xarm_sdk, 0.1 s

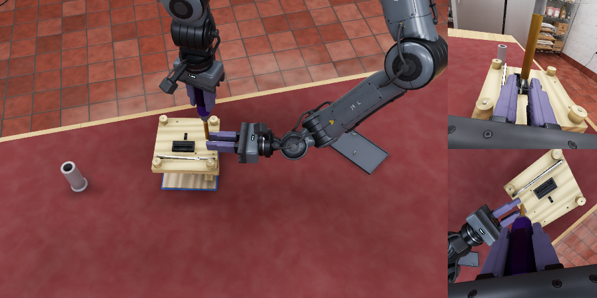R 362 55 331, 0 0 -100, 0 -100 0, 29. L 357 66 170, 33 -94 -9, -94 -33 0, 18. Base. Camera 874 406 1078, -47 -28 -84, -46 89 -4
right.set_servo_cartesian([361.8, 55.5, 330.6, -179.7, 0.0, -0.2])
right.set_gripper_position(262)
left.set_servo_cartesian([357.4, 66.0, 170.5, -178.4, -85.1, -72.0])
left.set_gripper_position(162)
base.move(0.0, 0.0, 0.0)

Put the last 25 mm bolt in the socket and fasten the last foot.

right.set_servo_cartesian([362.0, 55.6, 331.7, -179.7, 0.0, -0.2])
right.set_gripper_position(172)
left.set_servo_cartesian([356.3, 69.4, 171.0, -178.5, -85.1, -72.0])
